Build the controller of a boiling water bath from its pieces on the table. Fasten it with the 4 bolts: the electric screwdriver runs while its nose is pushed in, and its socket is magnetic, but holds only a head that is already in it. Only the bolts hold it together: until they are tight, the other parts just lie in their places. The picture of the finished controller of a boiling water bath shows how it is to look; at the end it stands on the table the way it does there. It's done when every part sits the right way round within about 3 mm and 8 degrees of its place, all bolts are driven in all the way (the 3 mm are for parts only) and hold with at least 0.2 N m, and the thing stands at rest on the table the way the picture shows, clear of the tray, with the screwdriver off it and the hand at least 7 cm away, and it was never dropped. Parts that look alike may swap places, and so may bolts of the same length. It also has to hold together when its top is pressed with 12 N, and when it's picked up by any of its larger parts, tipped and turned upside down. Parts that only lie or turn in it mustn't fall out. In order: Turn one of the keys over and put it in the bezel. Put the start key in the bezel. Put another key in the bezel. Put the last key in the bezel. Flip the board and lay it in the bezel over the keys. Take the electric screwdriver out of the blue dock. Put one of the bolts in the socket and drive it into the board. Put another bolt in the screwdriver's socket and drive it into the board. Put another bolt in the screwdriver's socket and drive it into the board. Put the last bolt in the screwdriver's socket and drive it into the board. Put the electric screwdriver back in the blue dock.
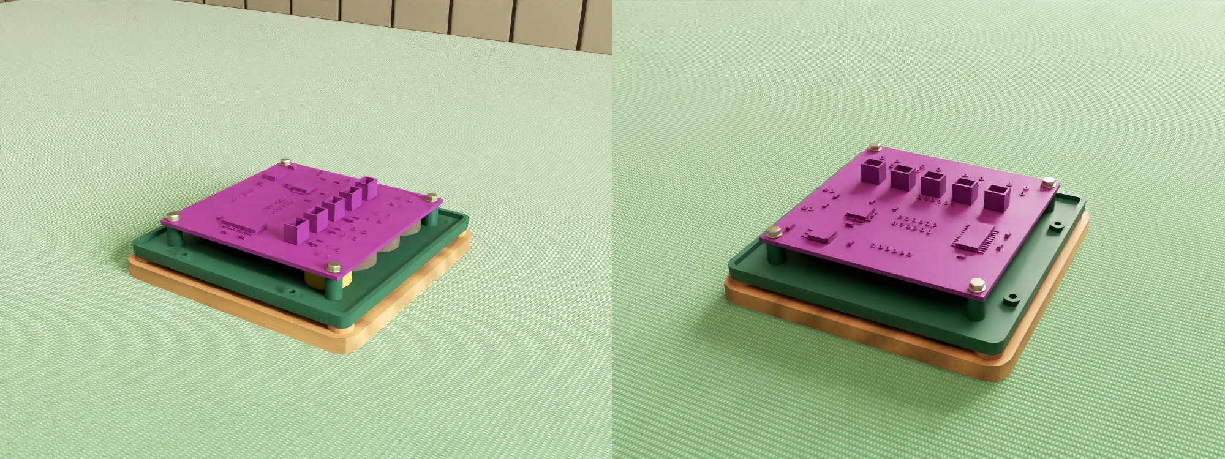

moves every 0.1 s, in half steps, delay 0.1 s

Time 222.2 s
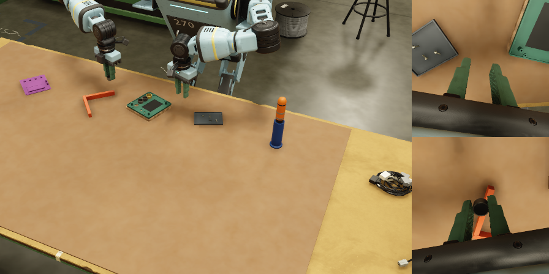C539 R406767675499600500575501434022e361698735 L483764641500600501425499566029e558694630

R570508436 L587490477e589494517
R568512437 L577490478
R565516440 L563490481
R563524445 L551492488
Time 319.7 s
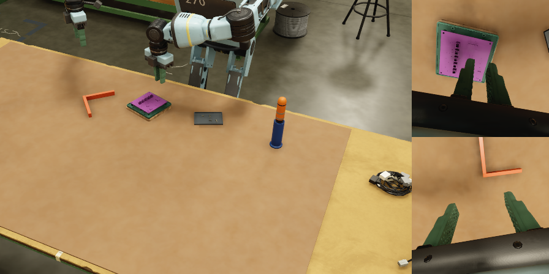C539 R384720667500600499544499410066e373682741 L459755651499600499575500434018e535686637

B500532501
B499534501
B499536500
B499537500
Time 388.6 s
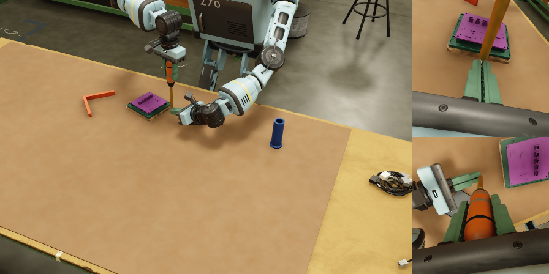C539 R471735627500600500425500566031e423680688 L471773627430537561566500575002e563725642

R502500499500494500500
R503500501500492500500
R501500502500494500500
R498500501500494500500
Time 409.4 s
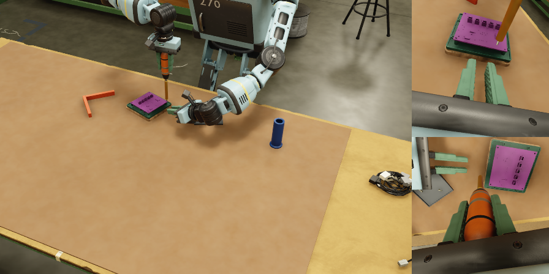C539 R465734640500600500408500538031e412681697 L468773630431540560566500575015e563726642

R497518537500536500500 L461494540490500489500
R498520529502530499500 L462498542490500489500
R499518520502522499500 L465502538490498489500
R498514511500512500500 L472510529493498492500
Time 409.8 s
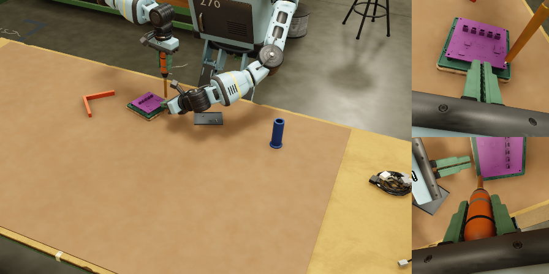C539 R464738648501600500421500562031e407684701 L460772638435550557566500575003e562724641

R500508506 L480514520495500493500
L487514511
R500500500501500502500 L493508505497500499500
hold
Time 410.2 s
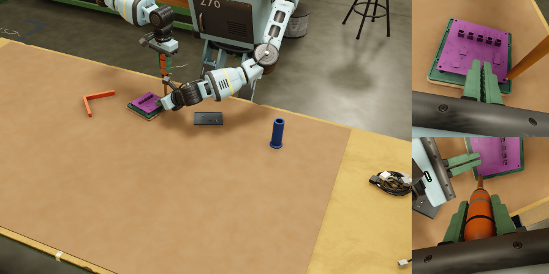C539 R464741650501600500425500566031e407685702 L455775643437556555565499576003e558723642

hold
hold
hold
hold
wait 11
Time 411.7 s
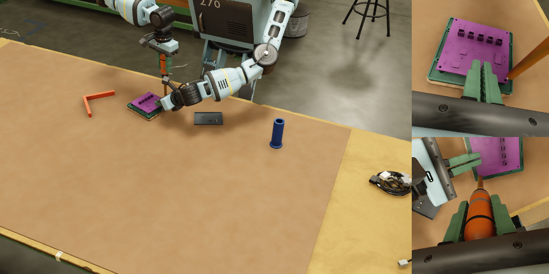C539 R464741650500600501425500566031e407685702 L455775643437556554565500576003e558724642

hold
hold
hold
hold
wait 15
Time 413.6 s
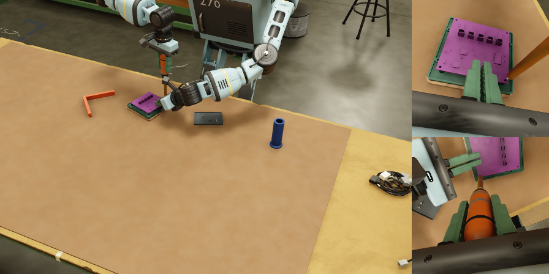C539 R464741650500600501425500566031e407685702 L455775643437556554565500576003e558724642

hold
hold
hold
hold
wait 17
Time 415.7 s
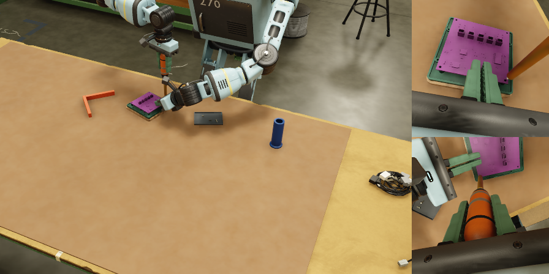C539 R464741650500600501425500566031e407685702 L455775643437556554565500576003e558724642

hold
hold
hold
hold
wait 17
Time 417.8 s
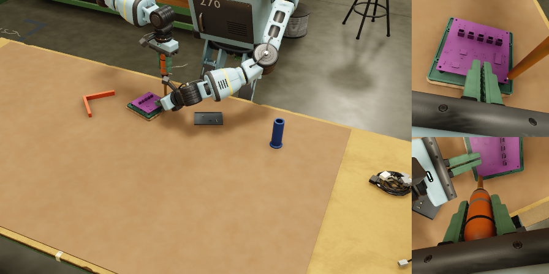C539 R464741650500600501425500566031e407685702 L455775643437556554565500576003e558724642

hold
hold
hold
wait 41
R500502500
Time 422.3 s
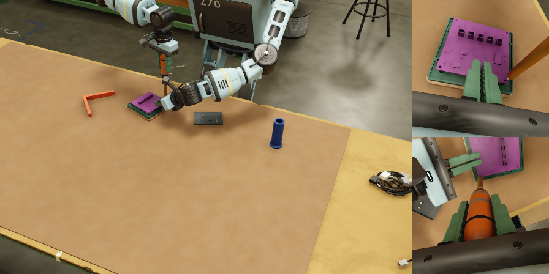C539 R464741650500600501425500566031e407685702 L455775643437556554565500576003e558724642

R500504500
R499506498
R501504497
R502502499
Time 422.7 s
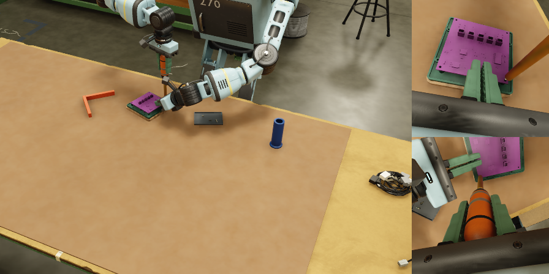C539 R464742650500600501425500566031e407685702 L455775643437556554565500576003e558724642

hold
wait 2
R499498503
hold
hold
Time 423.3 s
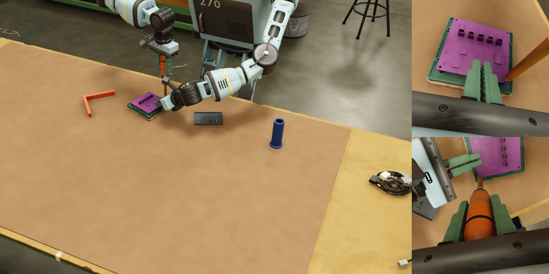C539 R464742650500600501425500566031e407686702 L455775643437556554565500576003e558724642

R499498498
hold
R501500497
R504500499
R503500501
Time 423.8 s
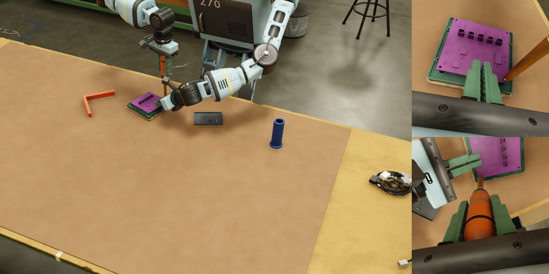C539 R464742650500600501425500566031e407686702 L455775643437556554565500576003e558724642

hold
R499500503
hold
hold
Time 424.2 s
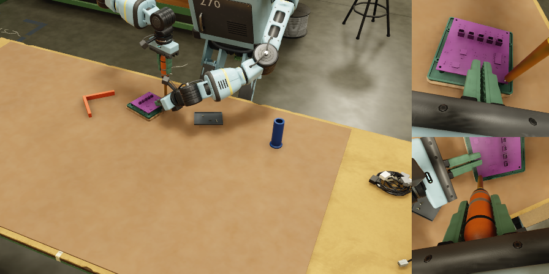C539 R464743650500600500425500566031e407686702 L455775643437556554565500576003e558724642

R498498501
Re498492501
R500500500
R502500499
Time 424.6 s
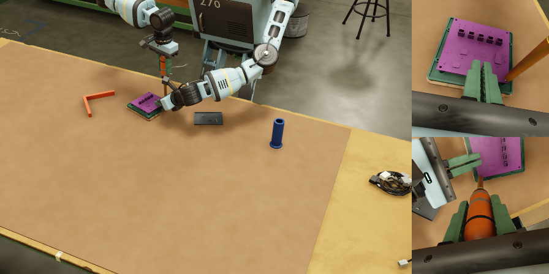C539 R464743650500600500425500566031e407685702 L455775643437556554565500576003e558724642

R504500499
hold
hold
R501500502
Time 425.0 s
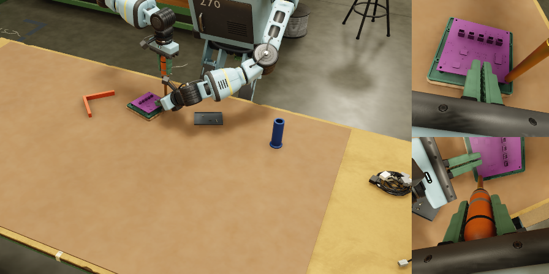C539 R464743650500600501425499566031e407685702 L455775643437556554565500576003e558724642

R499500503499500498500
hold
hold
R500500500
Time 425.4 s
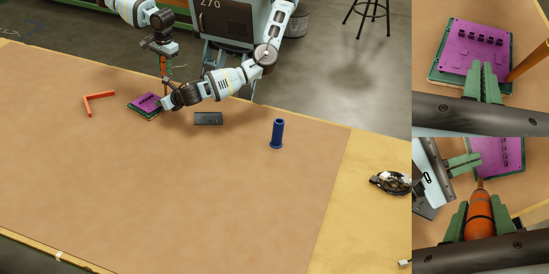C539 R464743650501600500425500566031e407685702 L455775643437556554565500576003e558724642

R499500498
hold
hold
R501500502
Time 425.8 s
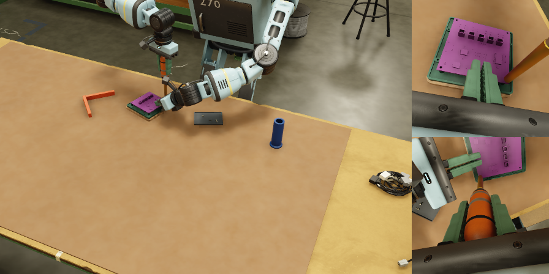C539 R464743650501600500425500566031e407685702 L455775643437556554565500576003e558724642

R500502500
R500502500
hold
hold
hold
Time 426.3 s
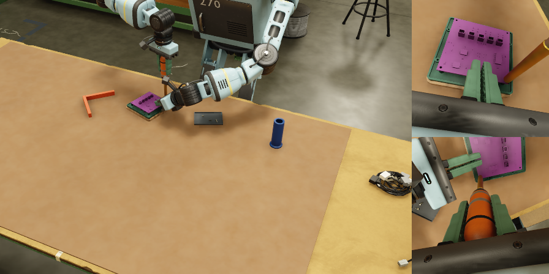C539 R464744650500600500425500566031e407685702 L455775643437556554565500576003e558724642

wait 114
R500504500 L500506500
R500506500 L498512501
R500510500 L498514501
R500512500 L498514501
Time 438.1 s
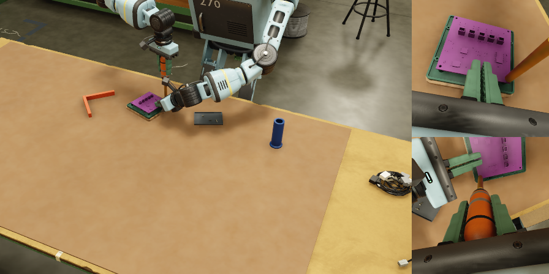C539 R464744650500600500425500566031e407686702 L455776643437556554565500576003e557724643

R500514500 L501514502500502500500
R498516501
R500512500 L502514499
hold
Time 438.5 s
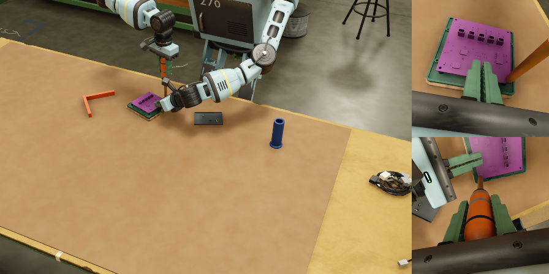C539 R464745650500600500425500566031e407686702 L454776643437555555566501575003e556724644

hold
R500512500
hold
hold
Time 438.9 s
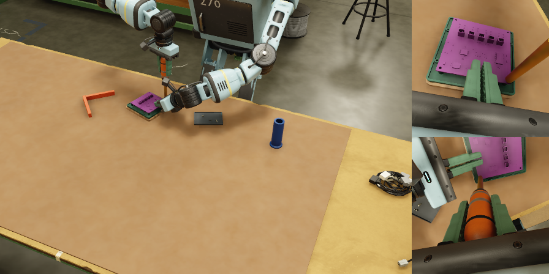C539 R464745650500600500425500566031e407686702 L454776643437555555566500575003e556724644

R500512500
hold
R499512498
hold
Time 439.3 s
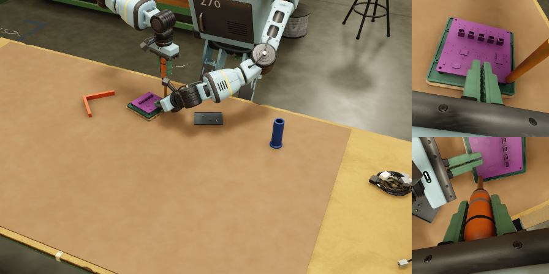C539 R464745650500600500425500566031e407686702 L454776643437555555566500575003e556724644

hold
R500512500
hold
R500514500
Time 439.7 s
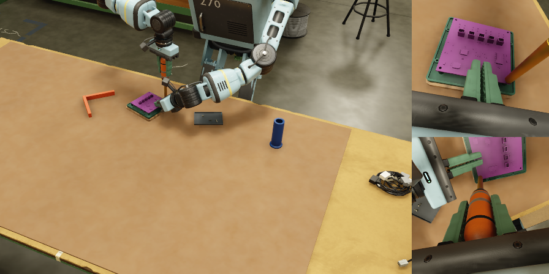C539 R464745650500600500425500566031e407686702 L454776643437555555566500575003e556724644

hold
hold
hold
hold
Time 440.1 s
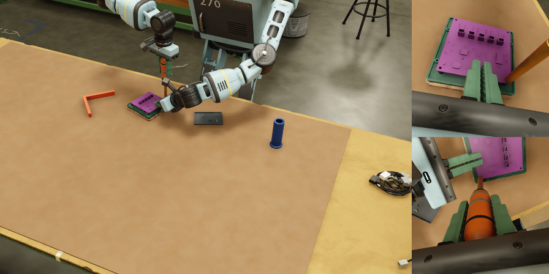C539 R464745650500600500425500566031e407686702 L454776643437555555566501575003e556724644

hold
hold
R499514498
hold
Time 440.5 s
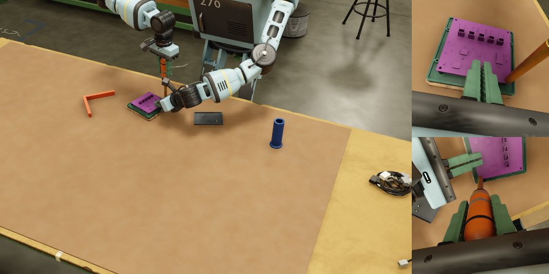C539 R464745650500600500425500566031e407687702 L454776643437555555566501575003e556724644

hold
hold
hold
hold
